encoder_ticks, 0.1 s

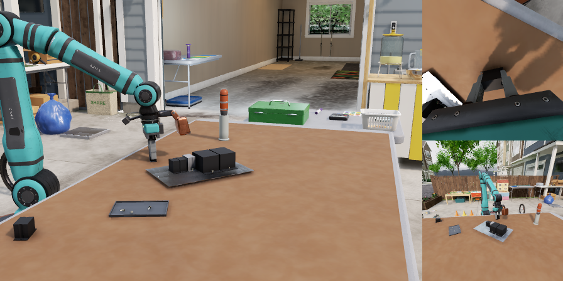R joints -12 -10 129 1 59 -18, 500 95 22, 3 2 -100, -50 87 0, 35. Camera 1116 -1372 475, -25 94 -25, 97 26 0
1913,1931,3519,2056,2719,1838,35

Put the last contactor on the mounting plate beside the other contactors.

1913,1928,3514,2056,2727,1838,25
